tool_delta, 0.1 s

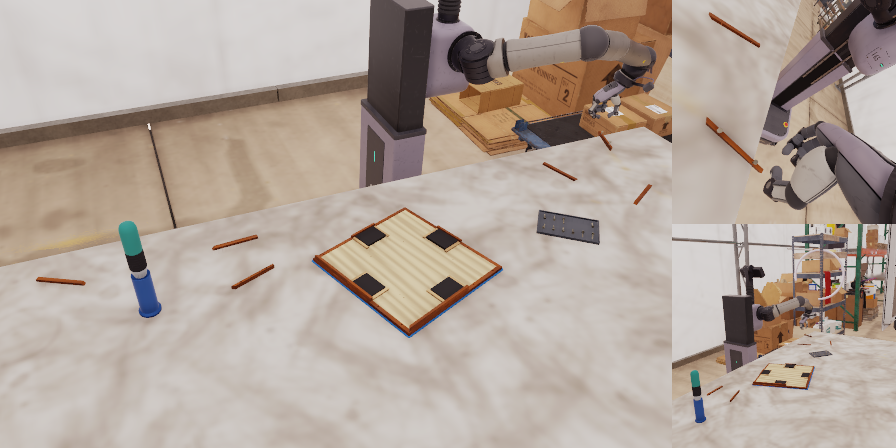R 827 856 1642, 18 98 -2, -98 18 10, 10, tips 14 23 91, 14 56 91, 6 37 62, -8 34 55. Base. Camera 914, 0 61 79, 100 0 0

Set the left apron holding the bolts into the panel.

R506498498482498488501i500500500m500500500r500500500 B500500500
